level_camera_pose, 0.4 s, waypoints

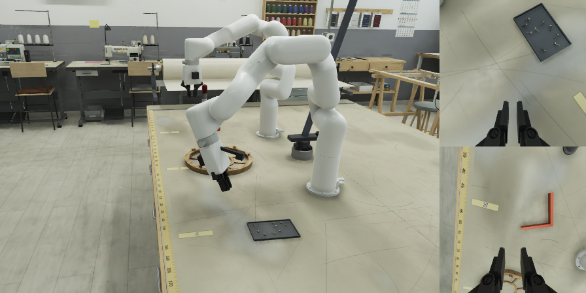R -141 414 1906, 0 100 0, 89 0 45, 24. L 28 551 1100, 37 92 -13, -35 1 -94, 12. Camera 645, 1 35 93, 100 -2 0
R465604726500600500589500545024 L507638525537592487465501406012

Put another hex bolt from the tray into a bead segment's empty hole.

L516640510559581501500501400012
